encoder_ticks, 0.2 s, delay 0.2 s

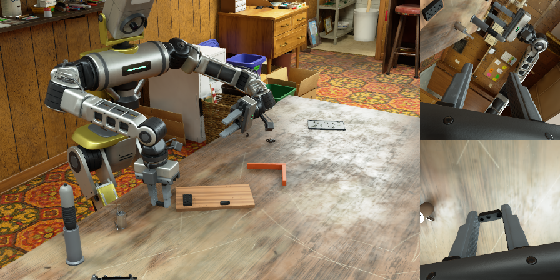R joints 100 35 -115 63 -69 75 -89, 565 -265 114, -1 8 -100, 93 37 3, 30. L joints 48 51 -52 99 -44 49 37, 463 76 205, 10 -98 -18, 35 -14 93, 45. Torso joints 352. Base. Camera 1665 -1073 853, -69 62 -38, 68 74 -2
3184,2449,743,2762,1260,2907,1038,30,2591,2630,1451,3178,1548,2600,2473,45,352,0,0,2048

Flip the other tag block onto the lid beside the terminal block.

3193,2503,793,2807,1441,2894,1078,23,2608,2635,1452,3187,1548,2600,2494,45,340,0,0,2048
